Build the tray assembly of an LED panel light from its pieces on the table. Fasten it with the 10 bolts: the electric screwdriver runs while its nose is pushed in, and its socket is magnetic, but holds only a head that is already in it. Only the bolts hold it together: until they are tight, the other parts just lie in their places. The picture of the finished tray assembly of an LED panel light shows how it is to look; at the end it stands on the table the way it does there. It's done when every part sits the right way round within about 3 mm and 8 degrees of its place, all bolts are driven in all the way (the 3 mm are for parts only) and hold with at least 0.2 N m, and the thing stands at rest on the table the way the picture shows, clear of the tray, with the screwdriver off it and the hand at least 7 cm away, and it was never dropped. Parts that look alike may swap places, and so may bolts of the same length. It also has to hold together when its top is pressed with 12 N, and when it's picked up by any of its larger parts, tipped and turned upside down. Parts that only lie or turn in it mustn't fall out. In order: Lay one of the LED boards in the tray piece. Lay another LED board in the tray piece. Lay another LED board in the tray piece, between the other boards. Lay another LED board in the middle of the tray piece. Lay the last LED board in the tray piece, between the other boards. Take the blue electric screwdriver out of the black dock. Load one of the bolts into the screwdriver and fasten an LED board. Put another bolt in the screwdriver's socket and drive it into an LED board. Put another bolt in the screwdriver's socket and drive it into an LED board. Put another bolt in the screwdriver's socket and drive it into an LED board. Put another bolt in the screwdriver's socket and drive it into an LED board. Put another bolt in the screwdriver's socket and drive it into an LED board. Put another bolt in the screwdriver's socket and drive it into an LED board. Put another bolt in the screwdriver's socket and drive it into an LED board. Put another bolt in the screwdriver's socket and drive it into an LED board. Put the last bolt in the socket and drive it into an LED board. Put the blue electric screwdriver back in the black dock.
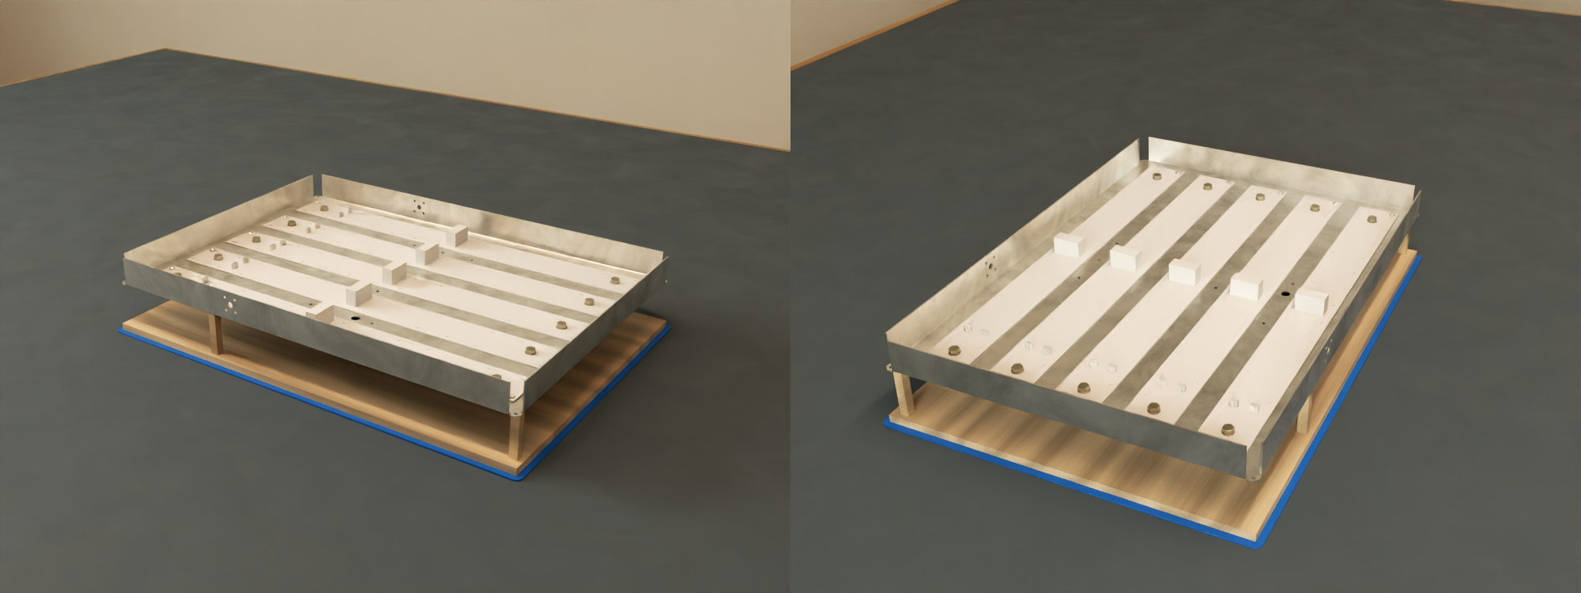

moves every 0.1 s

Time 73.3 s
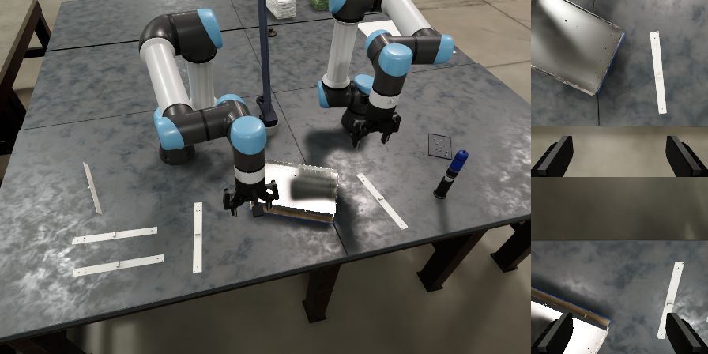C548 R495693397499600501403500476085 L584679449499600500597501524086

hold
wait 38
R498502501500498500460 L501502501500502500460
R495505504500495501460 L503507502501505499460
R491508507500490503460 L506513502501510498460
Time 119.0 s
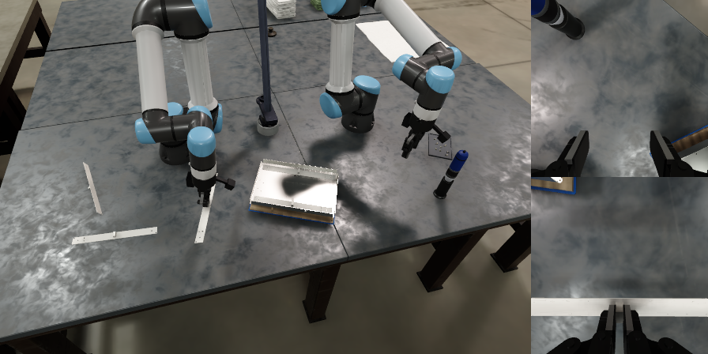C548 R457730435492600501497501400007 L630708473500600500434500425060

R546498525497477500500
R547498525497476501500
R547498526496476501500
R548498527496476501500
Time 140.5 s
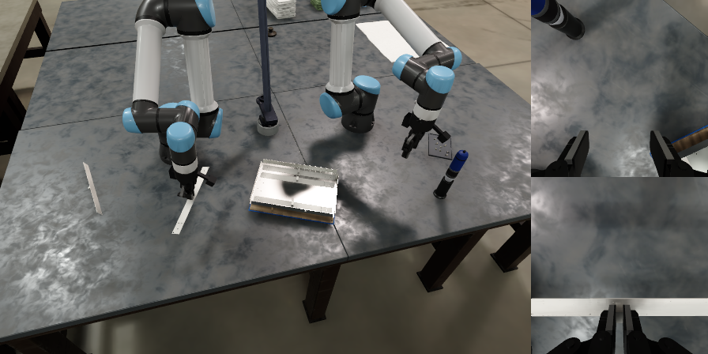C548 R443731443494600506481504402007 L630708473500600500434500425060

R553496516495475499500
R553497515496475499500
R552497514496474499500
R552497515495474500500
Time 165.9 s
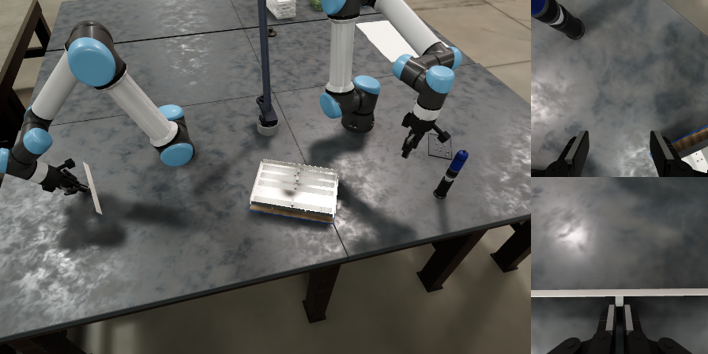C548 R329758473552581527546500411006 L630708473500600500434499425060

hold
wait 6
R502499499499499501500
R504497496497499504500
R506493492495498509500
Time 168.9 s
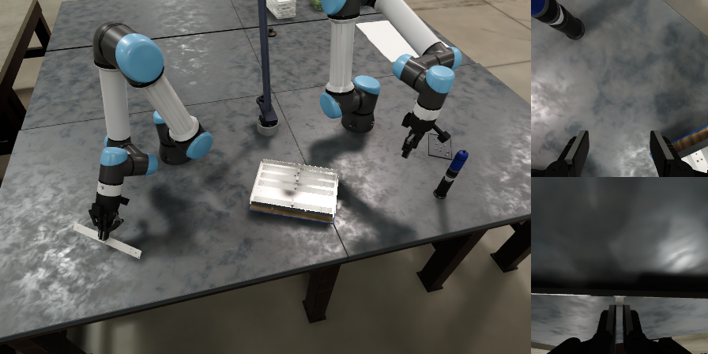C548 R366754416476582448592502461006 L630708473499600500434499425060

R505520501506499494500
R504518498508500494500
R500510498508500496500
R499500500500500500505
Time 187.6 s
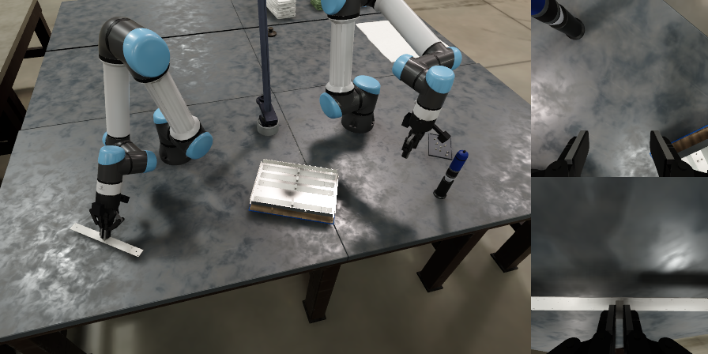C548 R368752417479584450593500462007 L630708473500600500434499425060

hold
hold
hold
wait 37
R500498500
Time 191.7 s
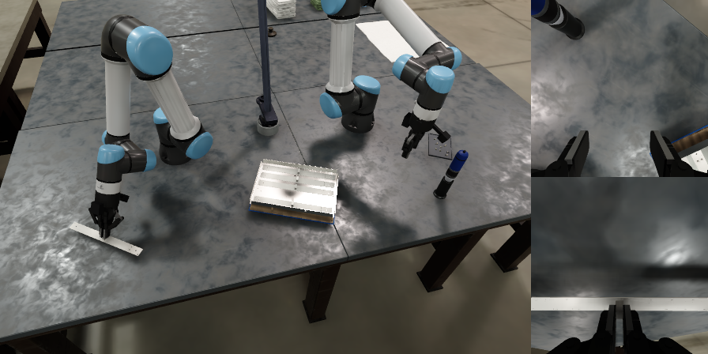C548 R368752417479584450593500462007 L630708473500600500434499425060

R500491500
R500483499
R502473499501498501500
R505465498503495503500
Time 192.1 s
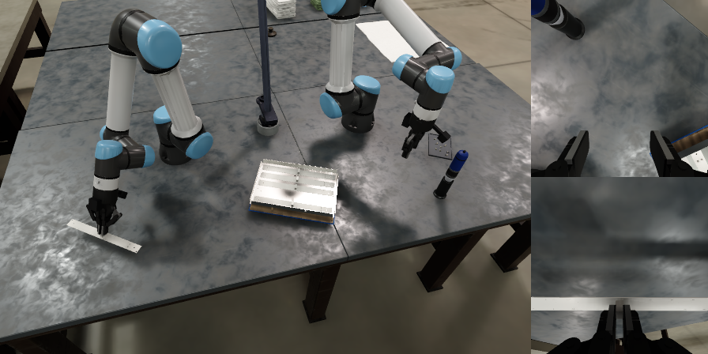C548 R368745416479584450593501463007 L630708473500600500434499425060

R512465495505488506500
R520470493506480509500
R524480492507476511500
R524488492507476512500
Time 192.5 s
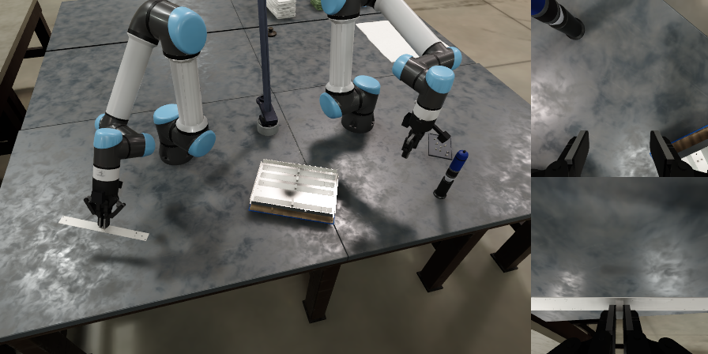C548 R374733414481585452598513485007 L630708473500600500434499425060

R524492492507476512500
R524492492507476511500
R523492491506476511500
R524492491506475511500
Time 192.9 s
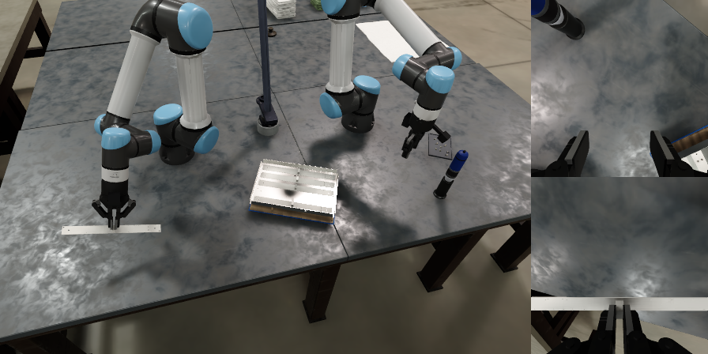C548 R386729410483587455591532527007 L630708473500600500434500425060

R524493493506476511500
R525493494506476511500
R524494494505475510500
R524494494505475510500
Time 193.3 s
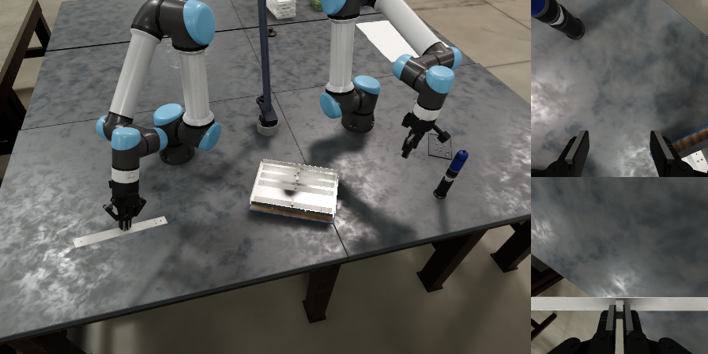C548 R396726407485589456568541561007 L630708473500600500434500425060

R525494495505475511500
R524495496505476511500
R525496496505476510500
R526497496505475510500
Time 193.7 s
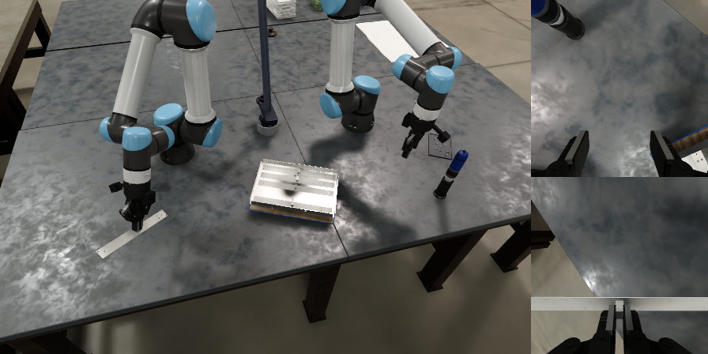C548 R406724405486590458537544582007 L630708473500600500434499425060

R526497497505475511500
R526497498505475511500
R526497498504475511500
R527497498504475510500
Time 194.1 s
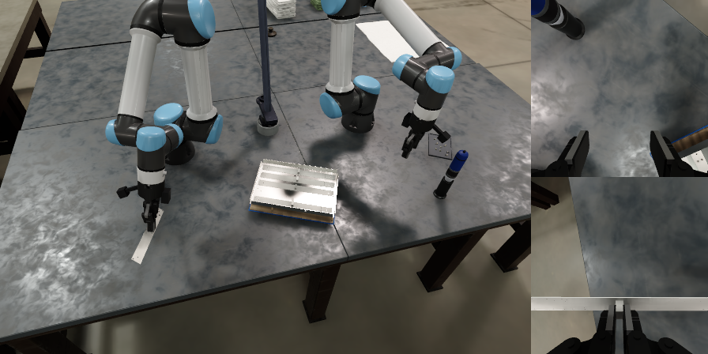C548 R419722404487591460491539591007 L630708473500600500434499425060

R527498499505475510500
R527498500505475511500
R527498501504475511500
R527497502504475510500
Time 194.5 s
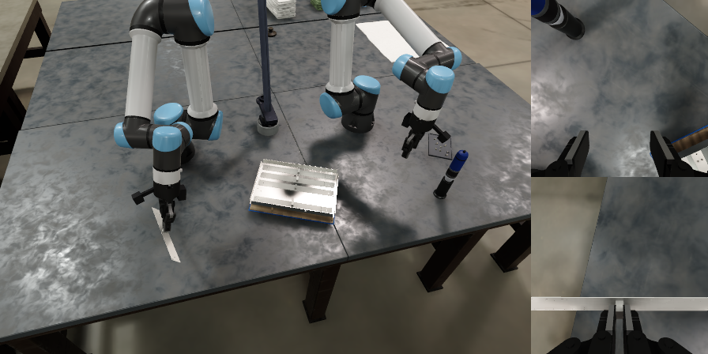C548 R431721404488591461451528583007 L630708473500600500434500425060

R526497503504475510500
R525498503503474510500
R525499504503475511500
R527498505504475511500
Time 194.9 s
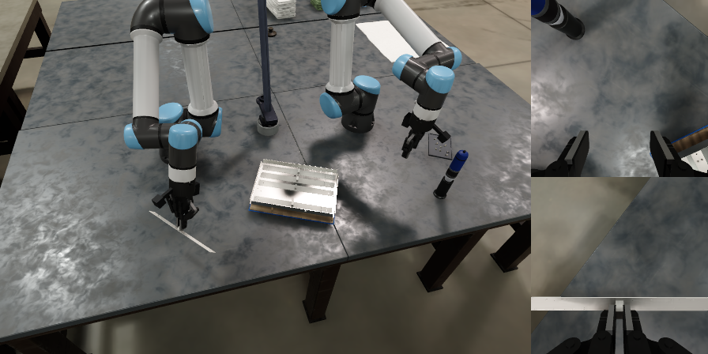C548 R442720405488592462420514558007 L630708473500600500434499425060

R528498506504475511500
R527498506503475510500
R528499506503474510500
R528499506504474511500
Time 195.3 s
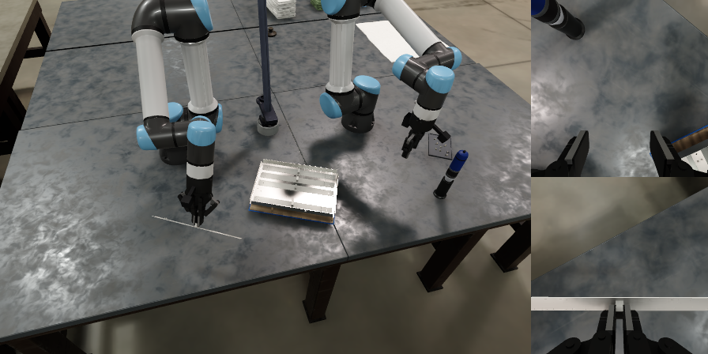C548 R453719407488592462404499528007 L630708473500600500434499425060

R526499507504475511500
R526499508503475510500
R526498509503475510500
R527498509503475511500
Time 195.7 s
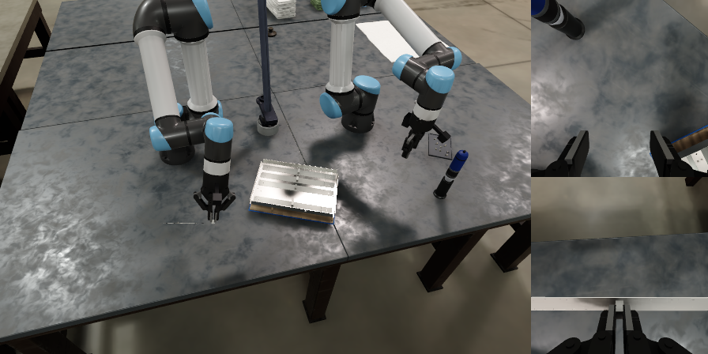C548 R466719411487592462403480484007 L630708473500600500434499425060

R527499510503475511500
R527500511503475511500
R526500511502475511500
R525500512502475511500
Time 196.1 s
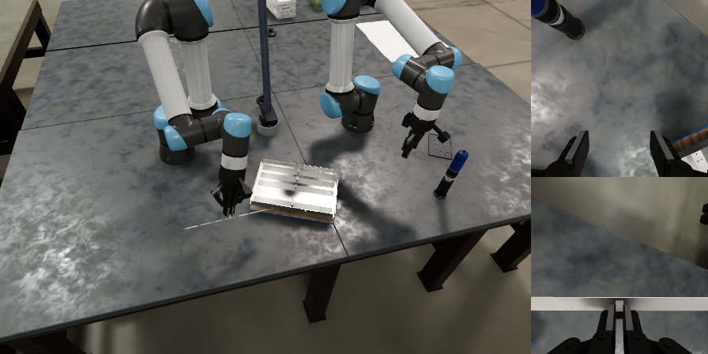C548 R476718415487591461418468452007 L630708473500600500434499425060

R525500513503475511500
R526501514503475511500
R526501514503475511500
R526501515502475511500
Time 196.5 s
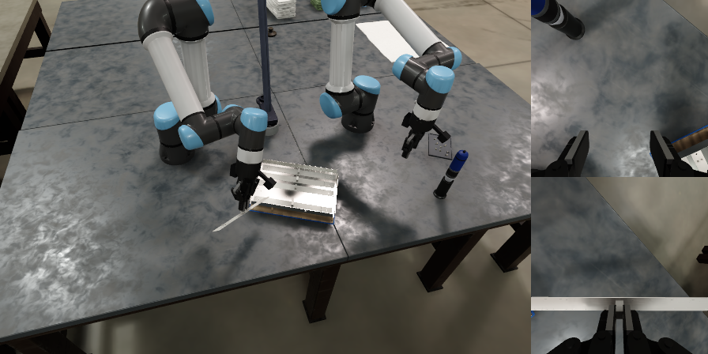C548 R489719422486591460454458422007 L630708473500600500434499425060

R525501516502475512500
R525501517502475512500
R525501517502475512500
R523502517502475511500
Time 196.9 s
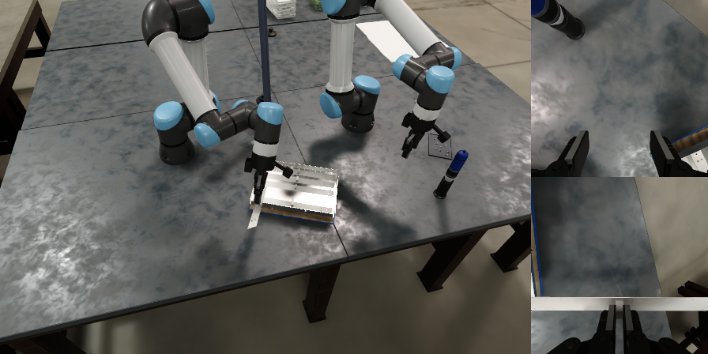C548 R500719429486589457494456410007 L630708473500600500434500425060

R523503519502475511500
R522503520502476512500
R522503520502475512500
R520502518501477511500
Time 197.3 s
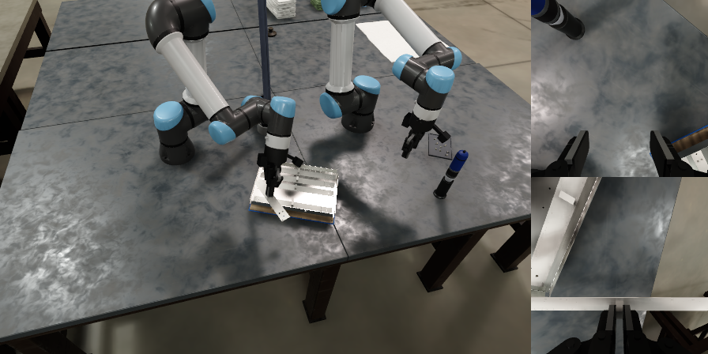C548 R509720437486588455536462415007 L630708473500600500434499425060

R513501512500486507500
hold
hold
R500500500501500500500
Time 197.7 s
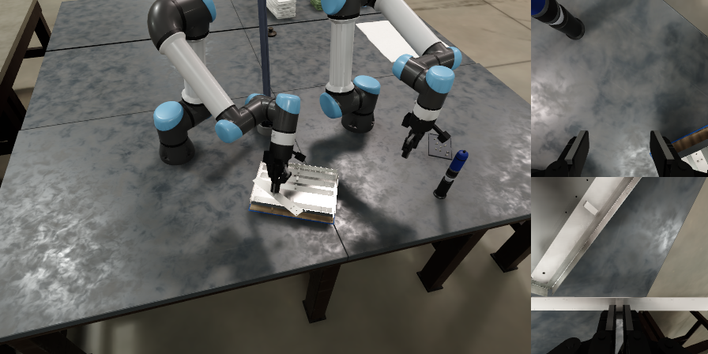C548 R513721440487588454548465420007 L630708473500600500434499425060

hold
hold
hold
R506501505500493503500
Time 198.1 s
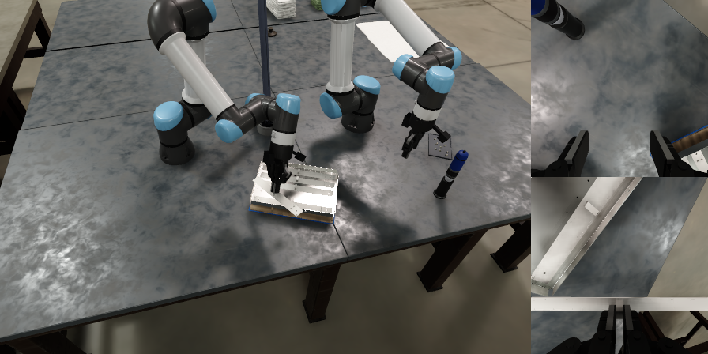C548 R513721440487588454550466420007 L630708473500600500434499425060

R514503514500483508500
R520505520500477512500
R521505521501476513500
R521504522501476513500
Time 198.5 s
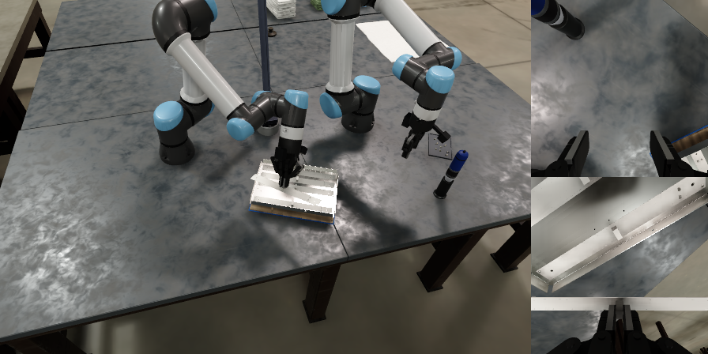C548 R521722449487586451578478442007 L630708473500600500434499425060

R521504523501477513500
R520504521500478512500
R517504518500481511500
R513504515501485509500
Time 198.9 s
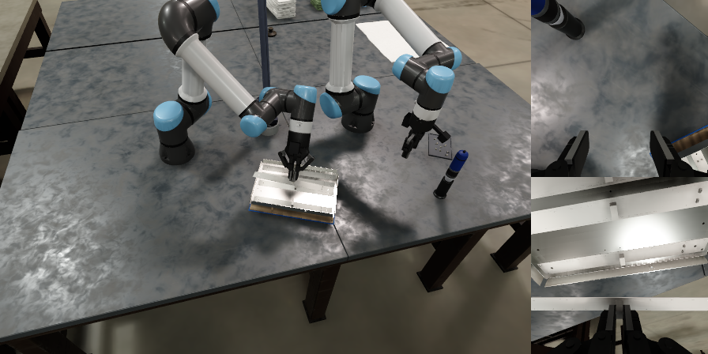C548 R530724457488584448595495469007 L630708473500600500434499425060

R510502511501489506500
R507501508501492504500
R505501505500495503500
R503501503500497501500
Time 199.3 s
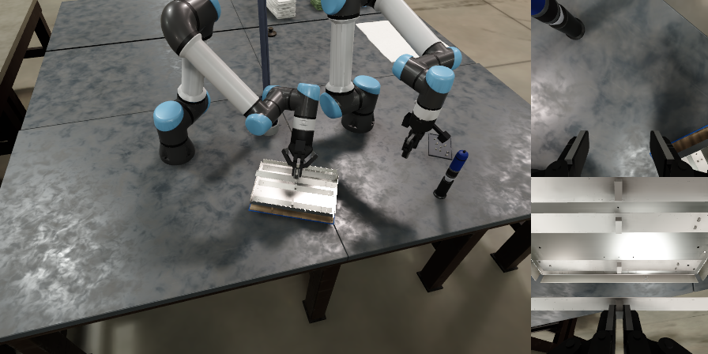C548 R532725460488584447598500479007 L630708473500600500434499425060

hold
hold
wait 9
R500501500
R499507500500500501500
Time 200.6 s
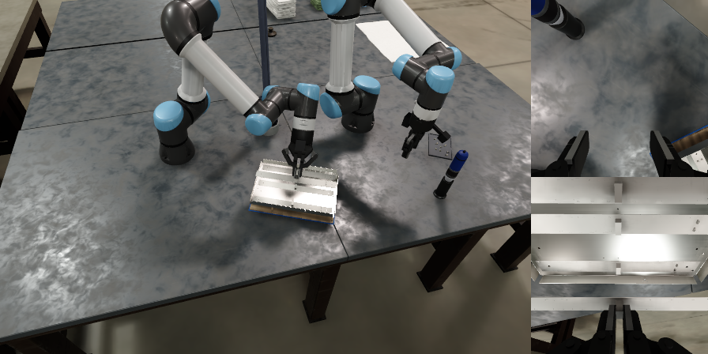C548 R533725461489584447598500480007 L630708473500600500434499425060

R499516500
R500527499
R500533499
R499533500
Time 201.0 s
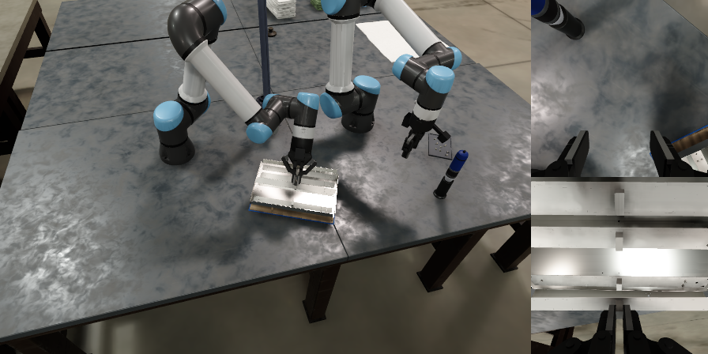C548 R532734460488584447598502480007 L630708473500600500434499425060

R500529501
R500521500
R500514500
R500510500
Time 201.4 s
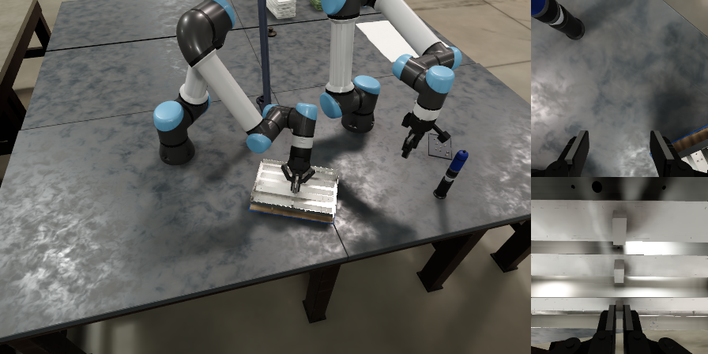C548 R532745460488584447598501480007 L630708473500600500434499425060

R500507500
R500505500
R500503500
hold
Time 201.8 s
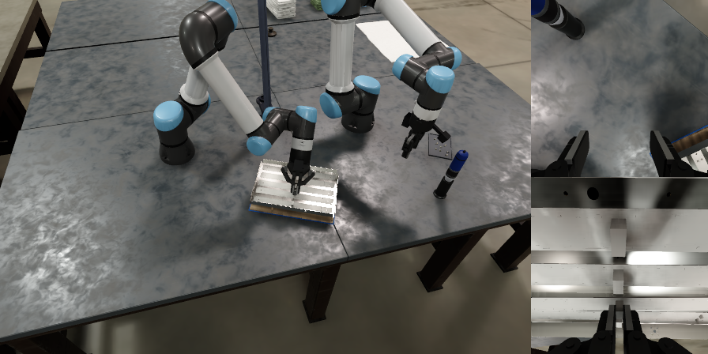C548 R532748460488584447598501480007 L630708473500600500434499425060

hold
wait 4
R499502500
R499504501
R499504501
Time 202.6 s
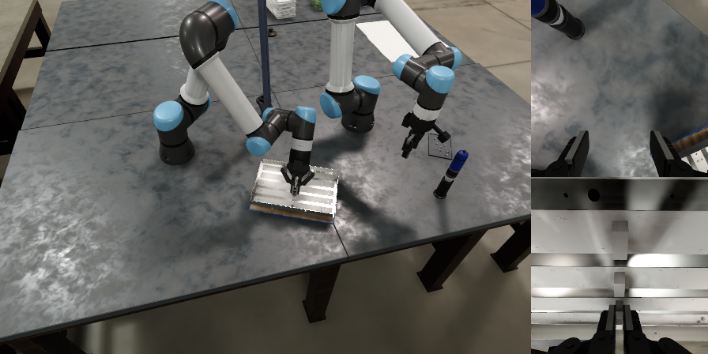C548 R532749461488584447598501480007 L630708473500600500434499425060

hold
hold
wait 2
R500502500500500500515
hold
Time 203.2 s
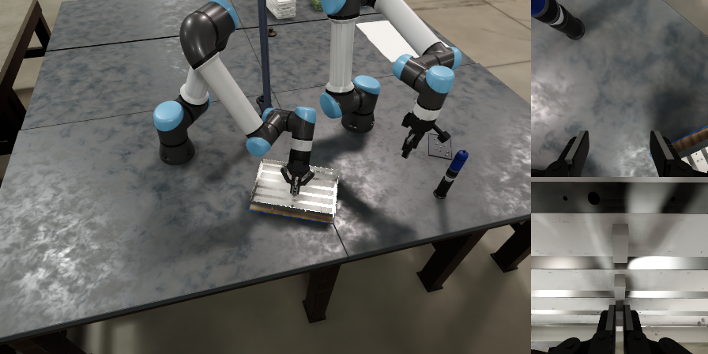C548 R532749461489584447598501480015 L630708473500600500434499425060

hold
hold
R500499500
R500494500
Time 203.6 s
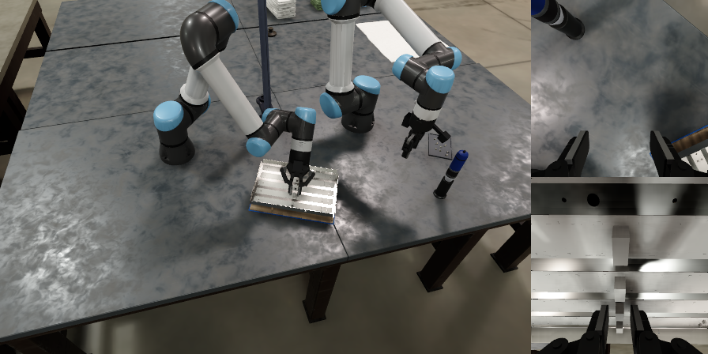C548 R532749461489584447598501480022 L630708473500600500434499425060

R500487500
R501478500
R501470500
R501465500
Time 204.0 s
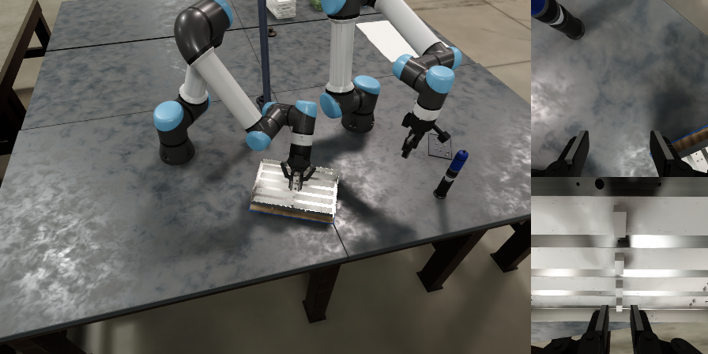C548 R532740461489584447598500480022 L630708473499600500434499425060

R500466500
R500471500
R500476500
R500484500
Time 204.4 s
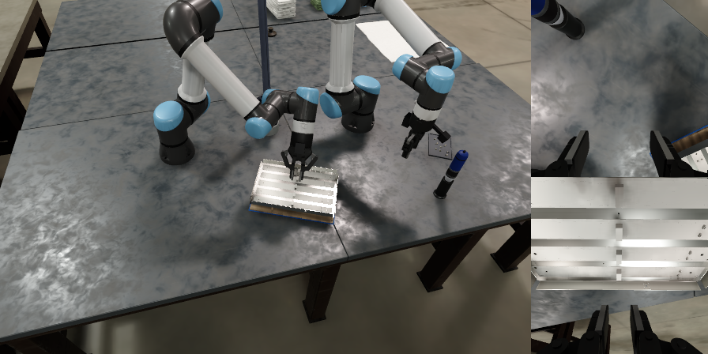C548 R532727461489584447598500480022 L630708473499600500434499425060

R500489500
R500494500
hold
hold
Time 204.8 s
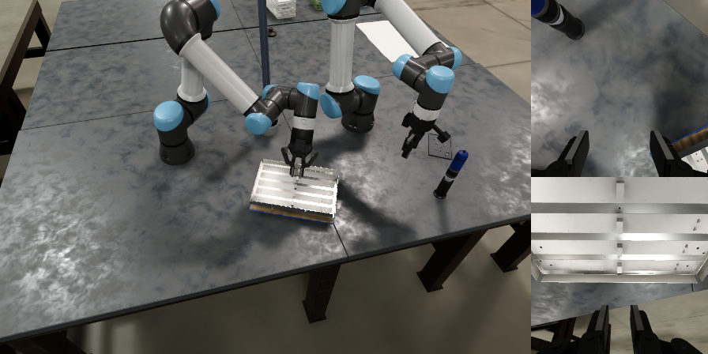C548 R532724461489584447598501480022 L630708473500600500434499425060

R500500500
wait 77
R500499500500500500540 L501500499500499500505
R499495499501503498500 L503498498500496502500
R499489497502507495500 L506497496501492503500
R499481496504512492500 L510495492502486505500
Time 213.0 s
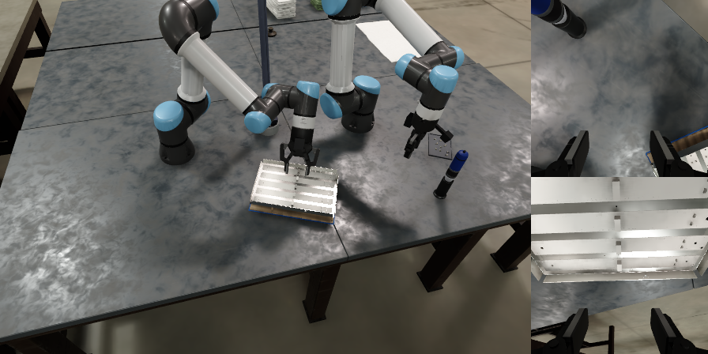C548 R532722460489585448597497475062 L632708472497600500438498421060

R498474495505516490500 L514494489504482507505
R498469494506520488500 L518492487505478509496
R497467493507523487500 L520492485506476509500
R497465493508524488500 L521491484507475509500
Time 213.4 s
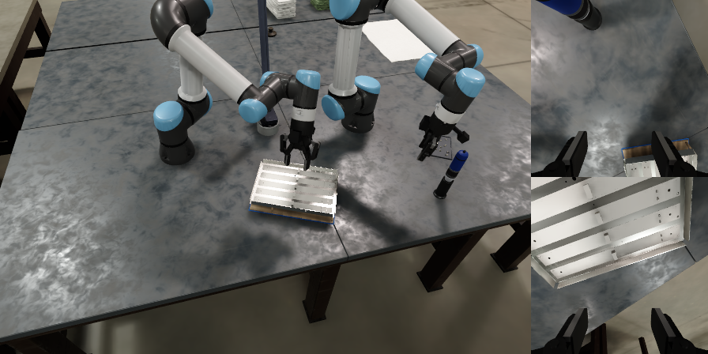C548 R531709458491590458584484448062 L639704467485599504467499406062

R497464493508524489500 L521491483508475509500
R497464492508525489500 L521492483509475509500
R497465492508525490500 L521492484510475509500
R498465492508525491500 L520492484511475508500
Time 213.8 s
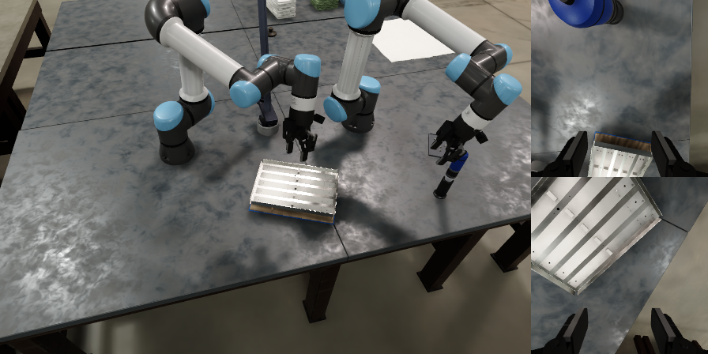C548 R530694455493596472555480419062 L648700459470595508504510401062

R498465493508525492500 L519492483511476508500
R498464492508526493500 L521493484512477508500
R498464492509526494500 L521494486514477508500
R497465492509526495500 L520495488515477507500
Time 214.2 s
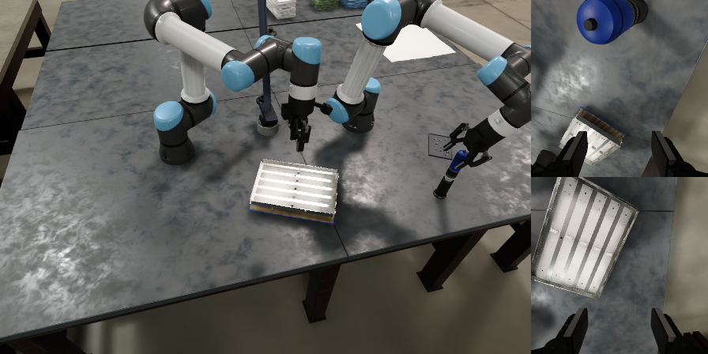C548 R529678452496599485518486403062 L657697453456589512536530412062

R496466492509525496500 L519497490515478507500
R497469493508523497500 L519498491516479507500
R499474494507520498500 L520500493517479507500
R499481495506516498500 L519501495518480507500
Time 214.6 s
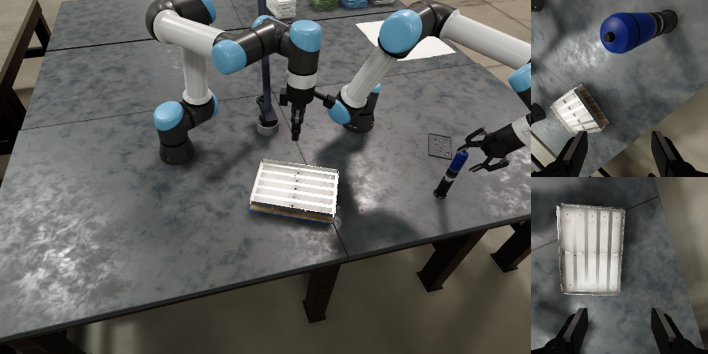C548 R527664449498600497482496402062 L666696449443581516558553438062

R499488497505510499500 L518503496518481507500
R499494497503505500500 L518505498519481506500
L517506500520482506500
R500500500 L518507501521482506500
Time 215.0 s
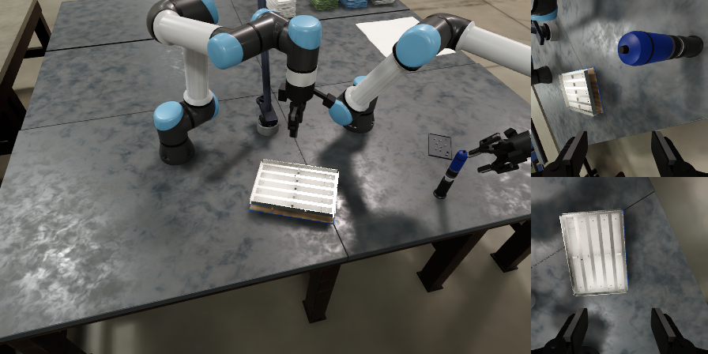C548 R527661448499600501472501404062 L673697448431570519566571475062

L517509502522483506500
L516510504522484505500
L516512506522485505500
L517514508523486505500
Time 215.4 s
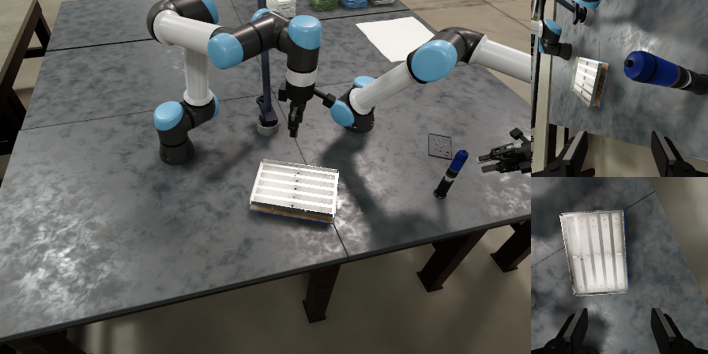C548 R527661448499600501473501404062 L680701449423560521563577511062

L517515510524487505500
L516516511524487505500
L515517512524488505500
L515518512525489504500
